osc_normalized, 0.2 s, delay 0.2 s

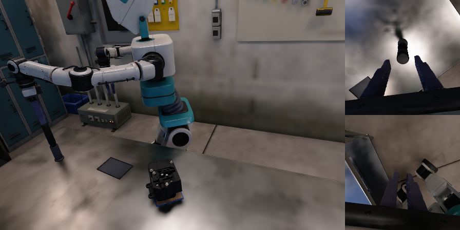R 340 -139 178, -1 0 -100, -87 -50 1, 18. L 600 257 244, -1 1 -100, 42 -91 -1, 56. Base. Camera 45 1220 703, -5 -87 -48, -99 11 -9

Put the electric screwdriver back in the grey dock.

[0.000, 0.000, 0.000, 0.000, 0.000, 0.000, 0.73, 0.000, 0.000, 0.000, 0.000, 0.000, 0.000, 0.13, 0.000, 0.000, 0.000]
